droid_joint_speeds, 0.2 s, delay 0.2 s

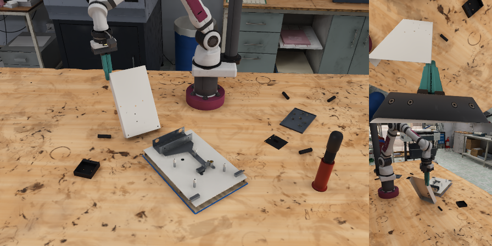R joints 64 23 94 -17 75 63, 188 -361 212, 5 3 -100, 50 -87 0, 0. Camera 1276 -46 815, -80 -3 -60, -4 100 0

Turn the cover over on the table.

[0.49, 0.30, -0.07, 0.53, 0.09, -0.81, 0.99]
